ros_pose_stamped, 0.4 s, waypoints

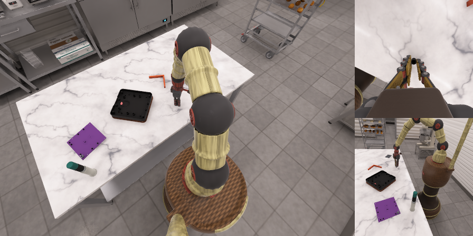R 531 -257 49, 0 0 -100, 61 -80 0, 15. Base. Camera 30 147 985, 38 -30 -88, -62 -78 0
pose: {position: {x: 0.5306, y: -0.2572, z: 0.0493}, orientation: {x: 0.948, y: 0.319, z: 0.001, w: 0.002}}
gripper: {position: 0.0148}
base: {forward: 0.0000, left: 0.0000, turn_left: 0.000}

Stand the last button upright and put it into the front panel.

pose: {position: {x: 0.5706, y: -0.1890, z: 0.1027}, orientation: {x: 0.899, y: 0.438, z: 0.001, w: 0.003}}
gripper: {position: 0.0084}
base: {forward: -0.0001, left: -0.0001, turn_left: 0.000}
